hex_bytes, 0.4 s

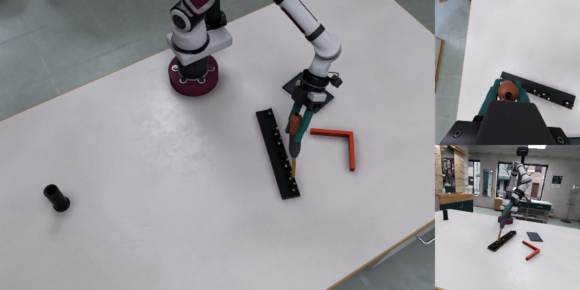R 192 983 616, -25 86 -44, -43 31 85, 32. Camera 1184, -1 86 51, 100 1 0

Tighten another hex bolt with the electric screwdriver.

8B95FD8234C17216D2FF3
